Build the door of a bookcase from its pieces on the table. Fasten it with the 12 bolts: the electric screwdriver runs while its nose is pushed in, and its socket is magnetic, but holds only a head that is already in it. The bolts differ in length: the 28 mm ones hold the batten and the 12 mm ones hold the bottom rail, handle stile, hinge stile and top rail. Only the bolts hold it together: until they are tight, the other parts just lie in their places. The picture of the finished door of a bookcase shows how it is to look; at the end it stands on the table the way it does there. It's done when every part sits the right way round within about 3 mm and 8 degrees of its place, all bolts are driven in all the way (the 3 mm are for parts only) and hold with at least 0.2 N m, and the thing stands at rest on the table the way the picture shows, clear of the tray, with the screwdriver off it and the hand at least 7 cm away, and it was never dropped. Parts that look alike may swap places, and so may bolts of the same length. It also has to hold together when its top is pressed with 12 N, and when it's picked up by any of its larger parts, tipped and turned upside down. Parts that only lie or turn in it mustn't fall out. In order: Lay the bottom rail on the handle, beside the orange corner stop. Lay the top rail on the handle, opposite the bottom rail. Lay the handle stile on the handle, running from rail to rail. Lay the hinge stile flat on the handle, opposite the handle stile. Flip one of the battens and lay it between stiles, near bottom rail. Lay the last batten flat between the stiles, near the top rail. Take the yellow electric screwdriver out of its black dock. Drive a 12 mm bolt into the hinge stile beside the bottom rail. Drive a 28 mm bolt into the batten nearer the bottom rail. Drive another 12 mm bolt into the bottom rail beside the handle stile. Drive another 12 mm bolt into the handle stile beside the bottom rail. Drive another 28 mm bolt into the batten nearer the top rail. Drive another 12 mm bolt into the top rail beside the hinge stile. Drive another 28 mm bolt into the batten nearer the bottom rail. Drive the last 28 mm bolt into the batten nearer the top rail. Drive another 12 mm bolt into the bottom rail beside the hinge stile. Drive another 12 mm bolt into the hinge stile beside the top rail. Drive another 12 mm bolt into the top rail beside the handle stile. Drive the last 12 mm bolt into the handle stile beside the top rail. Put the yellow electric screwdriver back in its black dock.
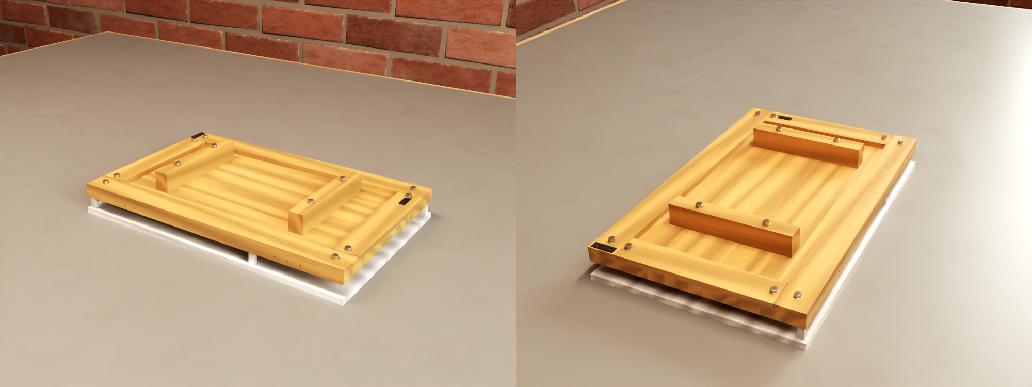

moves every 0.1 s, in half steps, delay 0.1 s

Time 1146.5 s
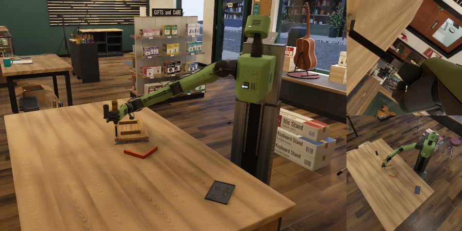C521 R411647642402504479522504402000t535564602i520538567m505536567r490534561e512624712

R501500502
R501504502502502499500i502509490m500508494
R498504501
R496506502500502500500e501504493
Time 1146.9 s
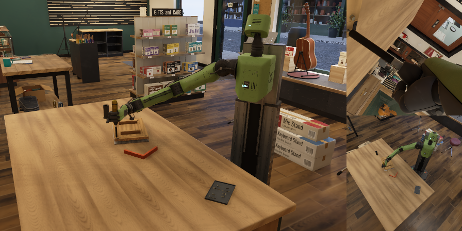C521 R410648642402504480520504402000t535564602i520538567m506537568r490534562e513625711

R496508502500504500500
Ri501509490
hold
Rm499508493
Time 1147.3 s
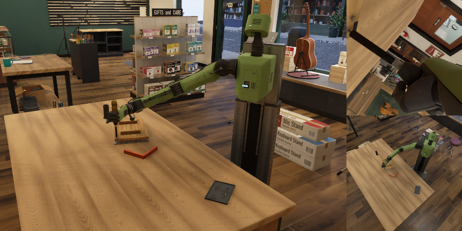C521 R410648642402505482518504402000t535564602i520538567m506537568r490534562e513625711

hold
R498506501
Rm500508493
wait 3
R498508501
Ri501509490r500508493
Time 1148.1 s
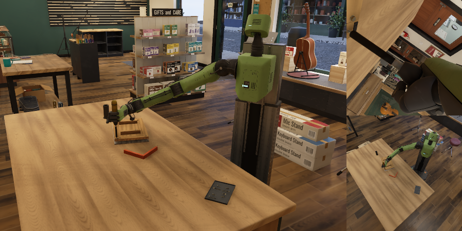C521 R410648642402505482519504402000t535564602i520538567m505537568r490534562e513625711

Rm500508492
hold
hold
hold
